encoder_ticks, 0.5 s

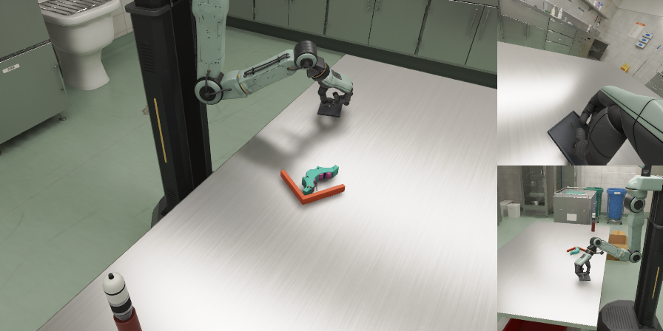R joints -15 -12 132 17 -83 -7, 424 186 772, -6 18 -98, 87 48 4, 1, tips 22 42 129, 24 71 130, 8 52 90, -13 48 80. Torso joints 545. Base. Camera 694 -1130 1542, -33 71 -63, 91 41 -1
1880,1911,3546,2247,1106,1967,1,22,42,129,24,71,130,8,52,90,-13,48,80,545,0,0,2048

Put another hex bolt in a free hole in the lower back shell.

1801,1872,3557,2117,1181,2134,1,22,42,129,24,71,130,8,52,90,-13,48,80,545,0,0,2048
